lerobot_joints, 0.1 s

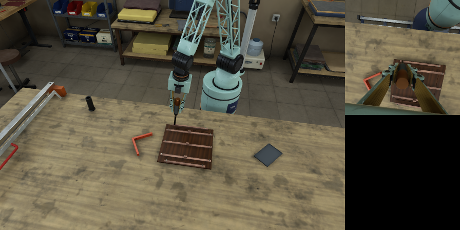R joints 83 16 134 -9 27 -25, 70 -507 165, -7 -5 -100, 76 64 -8, 30. Torso joints 10. Base. Camera 855 -1169 1120, -56 45 -70, 63 78 0
{"j1.pos": 82.5, "j2.pos": 16.1, "j3.pos": 134.4, "j4.pos": -9.1, "j5.pos": 27.5, "j6.pos": -24.6, "grip.pos": 17, "t1.pos": 10.4, "forward.pos": 0.0, "left.pos": 0.0, "turn_left.pos": 0.0}

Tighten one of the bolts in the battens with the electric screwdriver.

{"j1.pos": 81.1, "j2.pos": 15.7, "j3.pos": 135.4, "j4.pos": -12.2, "j5.pos": 26.3, "j6.pos": -20.3, "grip.pos": 0, "t1.pos": 10.4, "forward.pos": -0.1, "left.pos": 0.0, "turn_left.pos": 0.0}
